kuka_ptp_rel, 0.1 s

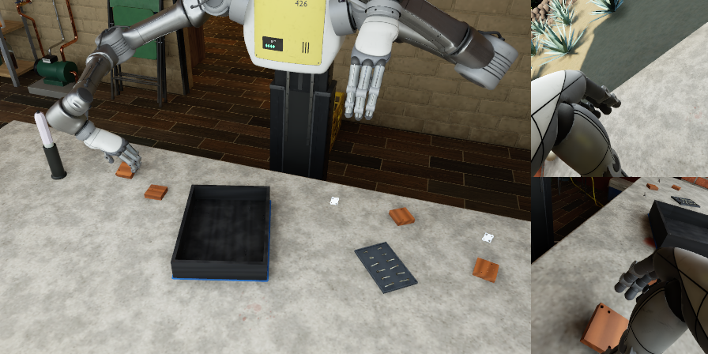R joints 19 65 -27 92 107 -90 -69, 444 -439 56, -32 -1 -95, -3 100 0, 76, tips 11 5 134, 25 97 136, 6 96 136, -11 96 131. L joints 62 65 -25 123 68 -104 59, 612 284 472, 0 0 -100, -100 0 0, 104, tips 9 10 133, 25 -112 135, 6 -113 135, -11 -113 131. Torso joints 752. Base. Camera 1424 364 863, -76 -26 -59, -32 95 0

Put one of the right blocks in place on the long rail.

R: PTP_REL {A1 -0.52, A2 -0.38, A3 -0.18, A4 -0.48, A5 -0.50, A6 0.35, A7 -0.75}
R: GRIP(65.3)
R: SET_thumb({thumb_x -0.1, thumb_y 6.1, thumb_z 0.0})
R: SET_index({index_x -0.5, index_y -2.6, index_z 0.0})
R: SET_middle({middle_x 0.0, middle_y -1.5, middle_z 0.0})
R: SET_ring({ring_x 0.0, ring_y -1.5, ring_z 0.0})
